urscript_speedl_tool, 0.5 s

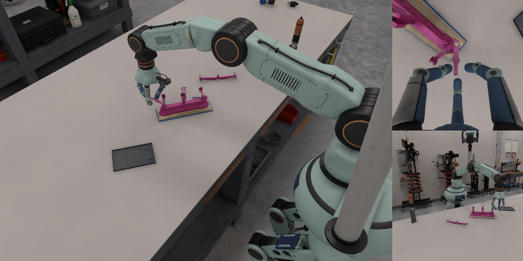R -180 750 888, 0 100 0, -89 0 -45, 29, tips 0 -20 146, 20 12 146, -20 12 146. Base. Camera 836, 0 73 69, 100 1 0

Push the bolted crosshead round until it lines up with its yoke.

speedl(in_tool([-0.007, -0.020, 0.002, 0.00, 0.00, 0.38]), a=5)
rq_move(199)
set_thumb([0.000, -0.007, 0.002])
set_index([0.000, 0.000, 0.000])
set_middle([0.000, 0.000, 0.000])
set_base([0.000, 0.000, 0.000])
